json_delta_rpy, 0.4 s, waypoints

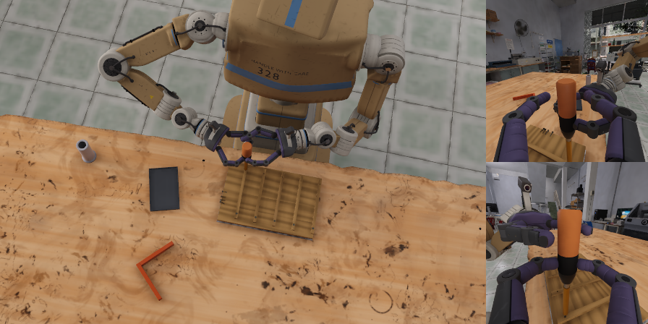R 351 -87 161, 39 92 -2, 92 -39 -1, 23, tips 0 -19 130, 0 21 130. L 349 -90 206, 36 -93 0, -93 -36 0, 53, tips 0 35 146, 0 -35 147. Base. Camera 995 -35 1742, -37 -4 -93, -16 99 2

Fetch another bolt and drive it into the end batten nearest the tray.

{"right": {"position": {"x": 0.3, "y": -2.0, "z": 4.0}, "rotation": {"roll": 0.3, "pitch": -0.7, "yaw": 0.1}, "grip": 0.07, "thumb": {"thumb_x": 0.0, "thumb_y": 16.8, "thumb_z": -10.5}, "index": {"index_x": 0.0, "index_y": -26.2, "index_z": -16.0}}, "left": {"position": {"x": 0.9, "y": -0.8, "z": 1.0}, "rotation": {"roll": 0.3, "pitch": 0.0, "yaw": 0.2}, "thumb": {"thumb_x": 0.0, "thumb_y": -0.1, "thumb_z": 0.1}, "index": {"index_x": 0.0, "index_y": -0.7, "index_z": -0.1}}, "base": {"forward": 0.2, "left": 0.5, "turn_left": 0.0}}
